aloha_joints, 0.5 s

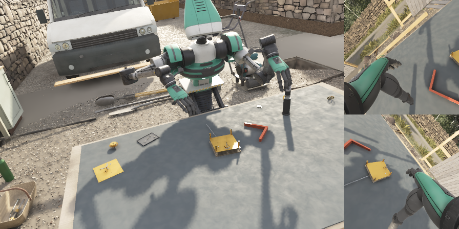R joints 75 79 -52 115 85 -67 11, 506 -288 983, 0 0 -100, 91 42 0, 96, tips 15 -36 106, 21 130 107, 4 130 108, -13 131 105, -30 124 85. L joints 64 17 -18 102 23 -112 22, 585 176 1036, 0 0 -100, -100 0 0, 96, tips 15 12 123, 21 -106 124, 4 -106 125, -13 -107 122, -28 -104 102. Torso joints 203. Base. Camera 1578 -555 1563, -86 17 -47, 26 96 -14
[1.117, 0.299, -0.312, 1.781, 0.397, -1.960, 0.386, 1.00, 0.015, 0.012, 0.123, 0.021, -0.106, 0.124, 0.004, -0.106, 0.125, -0.013, -0.107, 0.122, -0.028, -0.104, 0.102, 1.307, 1.378, -0.915, 2.013, 1.475, -1.173, 0.191, 1.00, 0.015, -0.036, 0.106, 0.021, 0.130, 0.107, 0.004, 0.130, 0.108, -0.013, 0.131, 0.105, -0.030, 0.124, 0.085, 0.203, 0.000, 0.000, 0.000]

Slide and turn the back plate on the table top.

[1.119, 0.299, -0.312, 1.781, 0.397, -1.961, 0.386, 1.00, 0.015, 0.012, 0.123, 0.021, -0.106, 0.124, 0.004, -0.106, 0.125, -0.013, -0.107, 0.122, -0.028, -0.104, 0.102, 1.276, 1.153, -0.949, 1.858, 1.531, -1.165, -0.140, 1.00, 0.015, -0.036, 0.106, 0.021, 0.130, 0.108, 0.004, 0.130, 0.108, -0.013, 0.131, 0.105, -0.030, 0.125, 0.083, 0.204, 0.000, 0.000, 0.000]
